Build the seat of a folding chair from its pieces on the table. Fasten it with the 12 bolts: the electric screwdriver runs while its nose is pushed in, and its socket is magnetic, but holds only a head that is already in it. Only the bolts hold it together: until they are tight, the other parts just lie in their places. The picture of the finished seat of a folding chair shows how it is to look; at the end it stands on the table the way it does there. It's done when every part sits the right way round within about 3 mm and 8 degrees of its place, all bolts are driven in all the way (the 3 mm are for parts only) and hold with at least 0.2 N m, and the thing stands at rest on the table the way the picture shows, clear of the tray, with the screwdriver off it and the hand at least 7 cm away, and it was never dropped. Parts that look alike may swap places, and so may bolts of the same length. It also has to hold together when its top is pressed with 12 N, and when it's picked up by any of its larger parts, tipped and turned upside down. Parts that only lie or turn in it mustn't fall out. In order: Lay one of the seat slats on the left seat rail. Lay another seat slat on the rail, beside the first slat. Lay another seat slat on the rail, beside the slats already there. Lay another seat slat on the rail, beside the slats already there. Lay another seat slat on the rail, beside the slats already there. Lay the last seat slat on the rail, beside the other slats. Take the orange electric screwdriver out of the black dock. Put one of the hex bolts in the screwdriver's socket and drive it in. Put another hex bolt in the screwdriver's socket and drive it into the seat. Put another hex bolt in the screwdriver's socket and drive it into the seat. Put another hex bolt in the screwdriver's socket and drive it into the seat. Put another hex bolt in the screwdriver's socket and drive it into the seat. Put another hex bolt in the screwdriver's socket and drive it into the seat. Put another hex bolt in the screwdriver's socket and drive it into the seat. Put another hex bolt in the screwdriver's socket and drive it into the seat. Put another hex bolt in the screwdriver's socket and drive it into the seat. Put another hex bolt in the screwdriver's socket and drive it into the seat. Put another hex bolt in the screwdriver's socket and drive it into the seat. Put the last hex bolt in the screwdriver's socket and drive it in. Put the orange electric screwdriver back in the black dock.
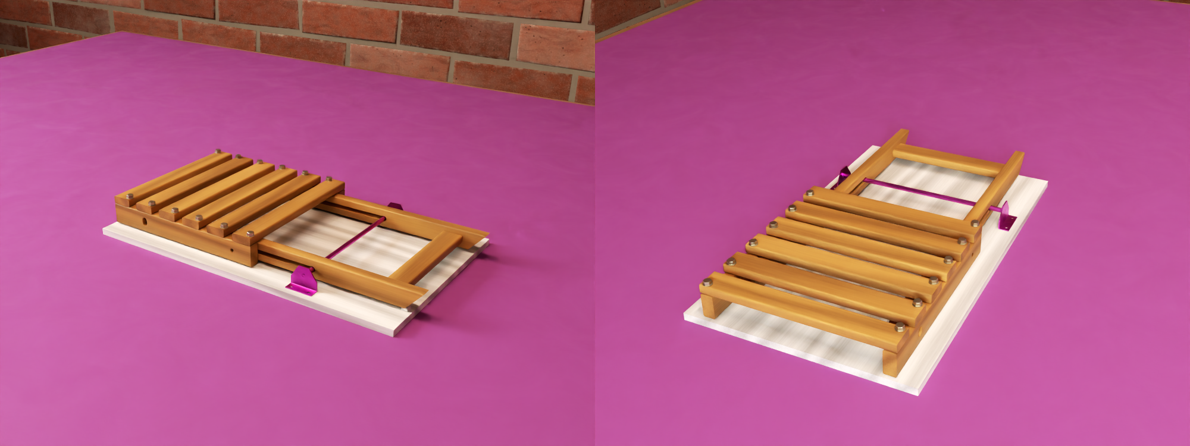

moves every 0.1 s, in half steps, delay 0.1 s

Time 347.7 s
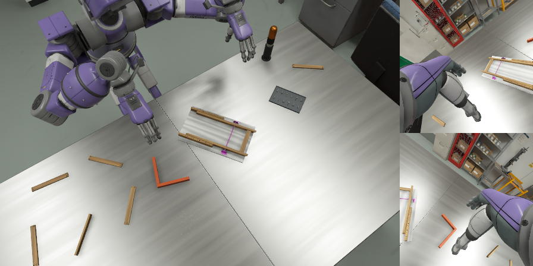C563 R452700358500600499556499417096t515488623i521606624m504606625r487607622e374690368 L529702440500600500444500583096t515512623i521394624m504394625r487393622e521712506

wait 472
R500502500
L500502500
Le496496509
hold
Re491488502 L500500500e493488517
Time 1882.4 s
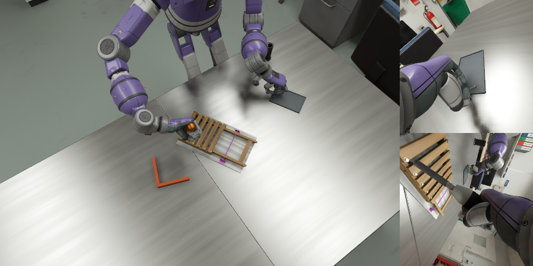C563 R493738360568542439565505576000t536565602i520537570m506535570r491532564e415693432 L579773437506600496400506507003t517466606i518439608m506456574r490459566e555737516

Rr499512490
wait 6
Rm500510486
hold
hold
hold
hold
hold
Rm501510486
hold
hold
L501502496500500502500
L501504492499500504500
Rm500510486 L500506492501500506500
Rr499512490 L500508492501500506500
L500508492501500506500
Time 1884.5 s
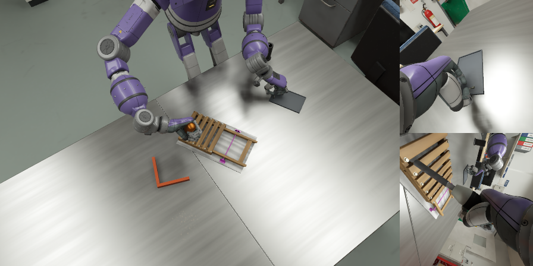C563 R493738360568542439565505576000t536565602i520537570m506535570r491532564e415693432 L579774436503600496400503507003t517466606i518439608m506456574r490459566e555736515

L501506494501500506500
L501508496
L500510498
Rt498505496 L500512500
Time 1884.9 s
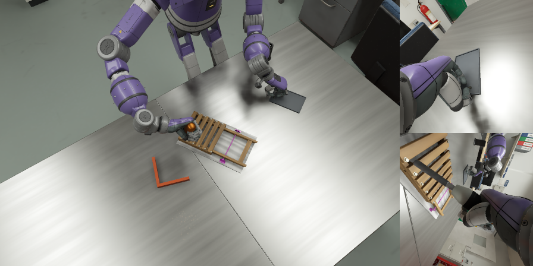C563 R493738360568542439565505576000t536565602i520537570m506535570r491532564e415693432 L579776435500600497400500507003t517466606i518439608m506456574r490459566e555736514

Rm499510486 L500500500
Lt501501501
hold
hold
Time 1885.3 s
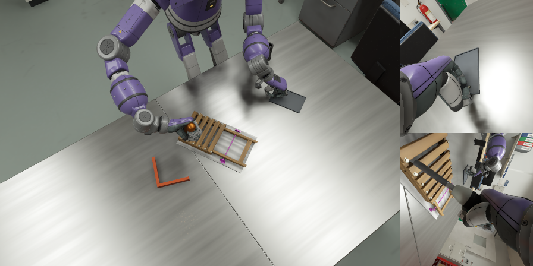C563 R493738360568542439565505576000t536566601i520537570m505535570r491532564e415693432 L579776435500600497400500507003t517466606i518439608m506456574r490459566e555736513

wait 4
L500502500
Rt499504498m500510486 L500506500t500499500i500501500
L502508500498492500500t500498499i500502499
Ri501509485 L504506501498480500500t501496498i501504498m500500497r500500498
L506504499500474500500t501495498i501505497r500500497
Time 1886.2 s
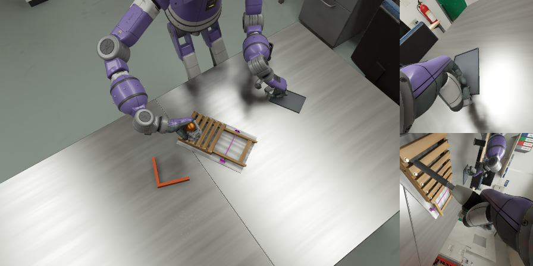C563 R493738360568542439565505576000t536565601i520537570m505535570r491532564e415693432 L579776435500600496400500503001t517465605i518441607m506456574r490459566e554736512

L507502497500472498500t501496499i501504498m500500497r500500497
L506502499500472498500t499503502i499498502m500500502r500501502
L506502501500472498500t499504503
L506504501500472500500m500500503r500500503
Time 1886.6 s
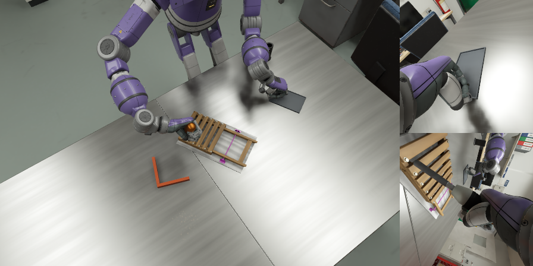C563 R493738360568542439565505576000t536565601i520537570m505535570r491532564e415693432 L581777434501600496401501483000t518462604i519443607m506456572r490460564e551734507

Rt498505498 L504506501500472500500t500503502i500498501
L504506501502474498500
L506506503502474498500
Rt498505497m501510486 L507506503500472500500i499498502
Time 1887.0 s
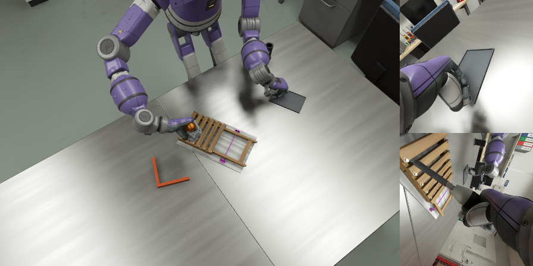C563 R493738360568542439565505576000t536565602i520537570m505535570r491532564e415693432 L581777434503600497406501465001t517465606i519442607m506456574r490460566e548732502

L507506503500472500500t501502502i499498502
L506506503502482500500i499497502
Lt501499501i500500501
L502506502t501498500i500501500r500500499
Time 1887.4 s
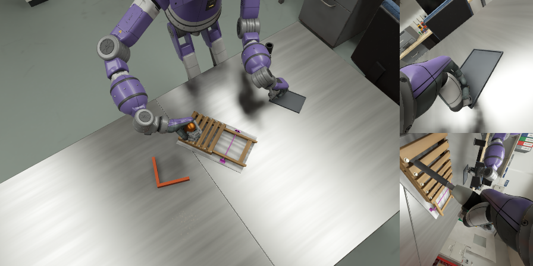C563 R493738360568542439565505576000t536565602i520537570m506535570r491532564e415693432 L582777435503600497413501451002t517466606i518441607m506456574r490460566e548731498

Lt501495498i501504498m500500498r500500497
L500506502500500500500t501494498i501505498m500500497
Ri502508485m500510486 Lm500500497r500500497
L500504500t500497499m500500497r500500497
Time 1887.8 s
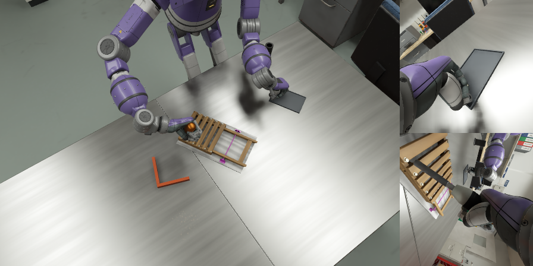C563 R493738360568542439565505576000t536565602i520537570m506535570r491532564e415693432 L583778435504600497413502450000t518460604i519446605m507456571r490460563e547731498

L500504500i500502500m500500497r500500497
L500506500t500497499i500503499m500500497r500500497
Lm500500497r500500497
Li500503500m500500497
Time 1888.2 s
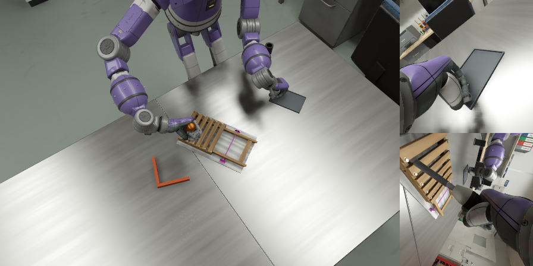C563 R493738360568542439565505576000t536565602i520537570m506535570r491532564e415693432 L583778435504600497413502450000t518460604i519446605m507456567r490460559e548731498

Rm499510487 Lm500500497r500499498
Lm500500497r500499498
Rt498505496 Lt500496499m500499498
Li500504499m500499498r500499499
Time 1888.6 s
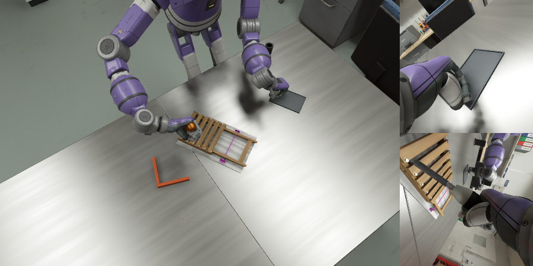C563 R493738360568542439565505576000t536565602i520537570m505535570r491532564e415693432 L583777435504600497413502450000t518460605i519446606m507456563r490459557e548731498

hold
Li501504499r499498499
hold
Rm500510486
Rt498505498
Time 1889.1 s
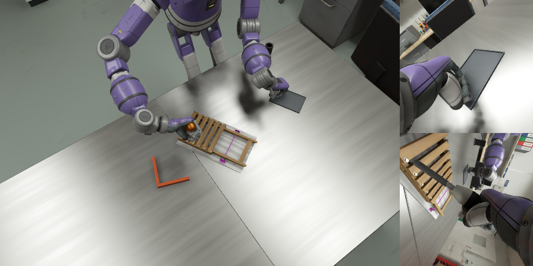C563 R493738360568542439565505576000t536566601i520537570m505535570r491532564e415693432 L583777435504600497413502450000t518460605i520446606m507455562r489457556e548731498

hold
hold
Le418484482
hold
L493504505t500496498i500504498
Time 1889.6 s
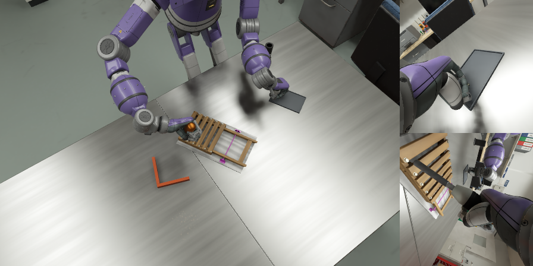C563 R493737360568542439565505576000t536565602i520537570m505535570r491532564e415693432 L583777434503600497413501450000t518460605i520446606m507455562r489456555e537729496

L499494504e507504503
L502484502
L504474499e514504501
L500476498i501505498
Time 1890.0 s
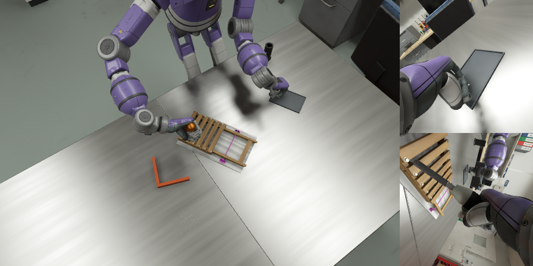C563 R493738360568542439565505576000t536565602i520537570m505535570r491532564e415693432 L583775435503600497413502450000t518459605i519446607m507455562r489456555e539729496

Rm501510486 Le516502501
L500496500
hold
hold
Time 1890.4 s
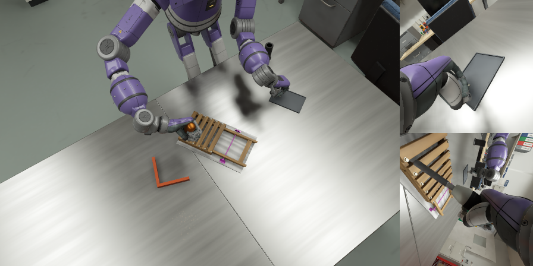C563 R493738360568542439565505576000t536565602i520537570m506535570r491532564e415693432 L583773435504600497413502450000t518460605i519447607m507455562r489456555e541730497

hold
Rt498506496
Rm500510486
hold
hold
hold
hold
hold
Rm499510486
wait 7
Rm500510486
hold
hold
Li501505497
hold
hold
hold
